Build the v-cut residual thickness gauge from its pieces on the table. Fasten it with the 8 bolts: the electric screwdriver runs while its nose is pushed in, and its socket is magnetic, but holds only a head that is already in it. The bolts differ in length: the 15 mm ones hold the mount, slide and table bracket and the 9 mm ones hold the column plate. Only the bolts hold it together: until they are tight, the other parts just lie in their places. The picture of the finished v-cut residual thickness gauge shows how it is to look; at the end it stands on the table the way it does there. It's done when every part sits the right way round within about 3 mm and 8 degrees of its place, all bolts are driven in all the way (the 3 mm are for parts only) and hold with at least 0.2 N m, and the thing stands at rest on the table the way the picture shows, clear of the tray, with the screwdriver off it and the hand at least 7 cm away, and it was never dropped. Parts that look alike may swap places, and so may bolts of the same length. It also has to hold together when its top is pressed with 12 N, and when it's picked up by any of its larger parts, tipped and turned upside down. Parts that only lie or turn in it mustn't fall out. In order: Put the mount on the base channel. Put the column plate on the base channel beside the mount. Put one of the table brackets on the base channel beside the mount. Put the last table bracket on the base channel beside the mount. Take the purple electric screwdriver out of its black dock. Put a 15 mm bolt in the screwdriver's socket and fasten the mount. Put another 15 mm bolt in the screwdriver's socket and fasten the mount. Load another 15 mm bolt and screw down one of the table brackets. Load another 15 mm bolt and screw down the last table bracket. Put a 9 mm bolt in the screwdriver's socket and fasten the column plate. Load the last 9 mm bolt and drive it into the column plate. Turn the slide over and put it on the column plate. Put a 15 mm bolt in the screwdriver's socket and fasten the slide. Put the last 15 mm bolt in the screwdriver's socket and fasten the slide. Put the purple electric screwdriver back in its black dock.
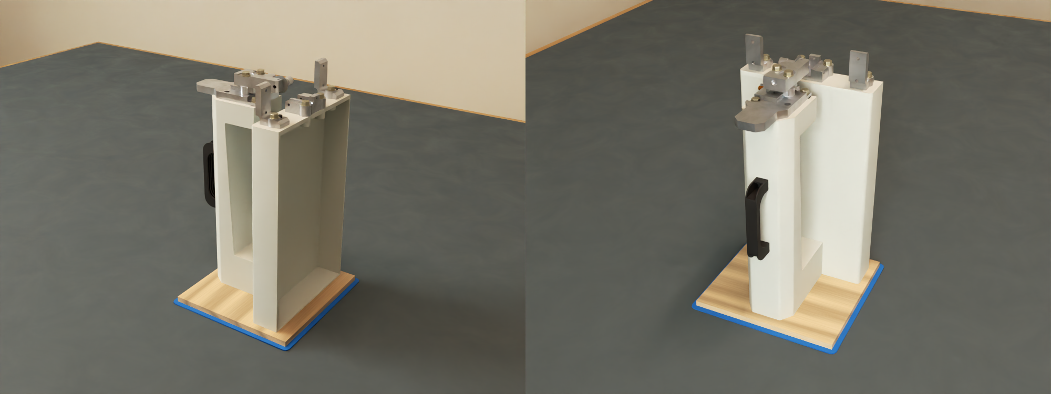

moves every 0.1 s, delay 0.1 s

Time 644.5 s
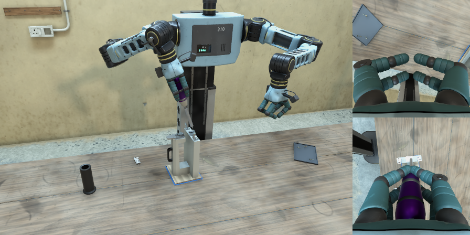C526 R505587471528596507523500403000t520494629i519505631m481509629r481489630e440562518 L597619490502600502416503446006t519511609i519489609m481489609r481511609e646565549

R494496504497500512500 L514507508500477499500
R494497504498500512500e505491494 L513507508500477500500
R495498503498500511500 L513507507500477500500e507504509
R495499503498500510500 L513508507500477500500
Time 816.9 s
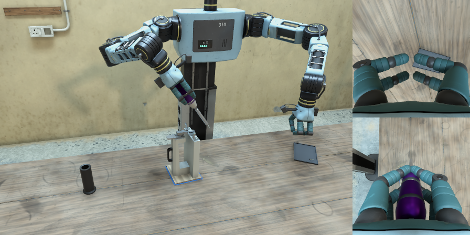C526 R511588467554583513523500403000t520493630i519505631m481508629r481492629e439562521 L626637485498600499506501600006t519511609i519489609m481489609r481511609e650553553

R493488504495500522500 L546540510500508500500
R492489505495499522500 L542542509500507500500
R491489504495499521500 L537543508499507500500
R491491504496500520500e512486490 L531542508499506499500e490523496
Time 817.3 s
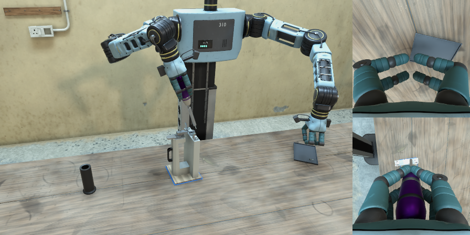C526 R507584468527596507523501403000t520493630i519505631m481508629r481492629e443556516 L644653489497600500516500599006t519511609i519489609m481489609r481511609e651563556

R492494504496500518500e509485492 L523537506499506499500
R494498504497500514500 L515530505499504499500
R495503503498500510500e504491496 L507520503499503500500
R497505502 L502512502
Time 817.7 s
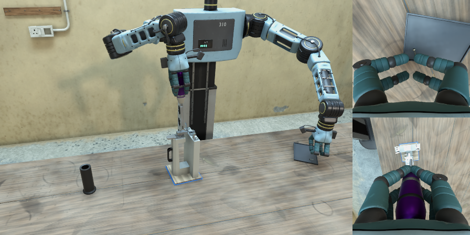C526 R504583468509600503523501403000t520493630i519505631m481508629r481492629e445553515 L652665491497600500522501598006t519511609i519489609m481489609r481511609e648568555

R498505502500500503500 L500505501
R500503501
hold
hold
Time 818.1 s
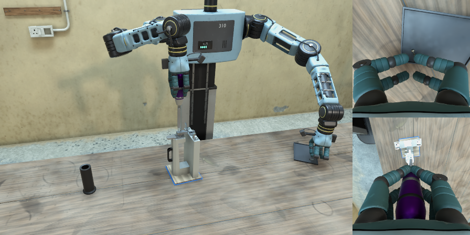C526 R504585469503600502523501403000t520493630i519505631m481508629r481492629e445552514 L652668491497600500523501597006t519511609i519489609m481489609r481511609e648571555

hold
hold
hold
hold
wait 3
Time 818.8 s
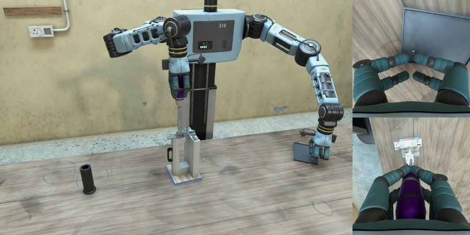C526 R504585468503600502523501403000t520493630i519505631m481508629r481492629e446552514 L652668491497600500523501597006t519511609i519489609m481489609r481511609e648571554

hold
hold
hold
hold
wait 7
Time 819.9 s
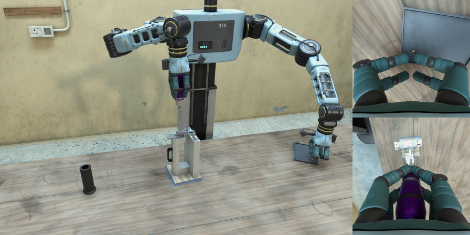C526 R504585468503600502523501403000t520493630i519505631m481508629r481492629e446552514 L652668491497600500523501597006t519511609i519489609m481489609r481511609e648571554

hold
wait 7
R500499502
R501499502
R502500503
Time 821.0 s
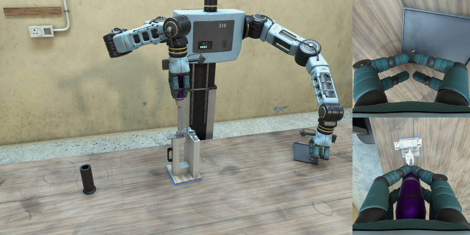C526 R504585469503600502523501403000t520493630i519505631m481508629r481492629e446552514 L652668491497600500523501597006t519511609i519489609m481489609r481511609e648571554

R502500503
R502501502
hold
hold
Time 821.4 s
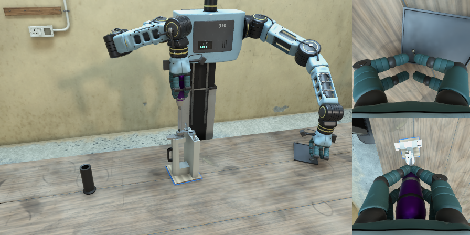C526 R505586469503600502523501403000t520493630i519505631m481508629r481492629e446552514 L652668491497600500523501597006t519511609i519489609m481489609r481511609e648571554

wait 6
R499499502
R499500502
R500501502
R500503502
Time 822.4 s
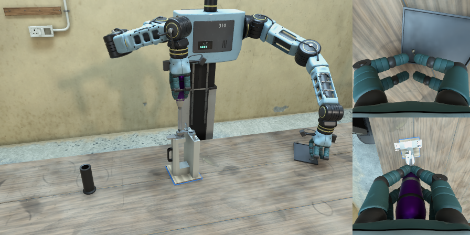C526 R504586469503600502523501403000t520493630i519505631m481508629r481492629e446552514 L652668491497600500523501597006t519511609i519489609m481489609r481511609e648571554

R500504502
R500499501
R499498501
hold
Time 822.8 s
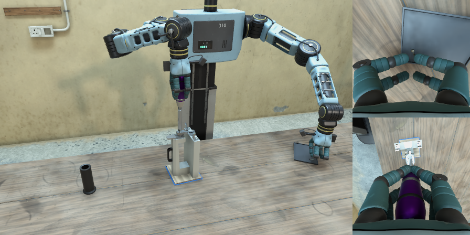C526 R505587469503600502523501403000t520493630i519505631m481508629r481492629e446553514 L652668491497600499523501597006t519511609i519489609m481489609r481511609e647571554

hold
hold
hold
hold
